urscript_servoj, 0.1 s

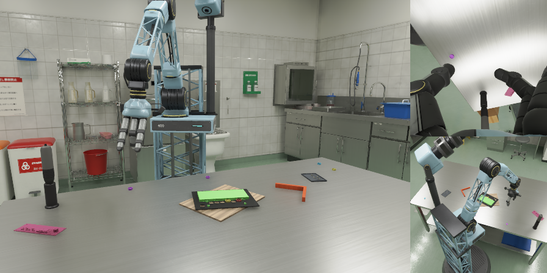R joints -1 25 -3 113 -4 42 -4, 650 -29 233, 0 -6 -100, 100 10 -1, 76, tips 0 -59 176, 30 124 158, 0 40 170, -30 124 158. Torso joints 505. Base. Camera 1651 323 444, -98 -9 -17, -9 100 0
servoj([-0.0153, 0.4311, -0.0445, 1.9713, -0.0619, 0.7409, -0.0748])
rq_move(128)
set_thumb([0.000, -0.059, 0.176])
set_index([0.030, 0.124, 0.158])
set_middle([0.000, 0.040, 0.170])
set_ring([-0.030, 0.124, 0.158])
set_torso([0.505])
set_base([0.000, 0.000, 0.0000])

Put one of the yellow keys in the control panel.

servoj([-0.0573, 0.4419, -0.1135, 2.0130, -0.0332, 0.6915, 0.1384])
rq_move(157)
set_thumb([0.000, -0.049, 0.175])
set_index([0.030, 0.125, 0.157])
set_middle([0.000, 0.030, 0.160])
set_ring([-0.030, 0.125, 0.157])
set_base([0.000, 0.000, 0.0006])
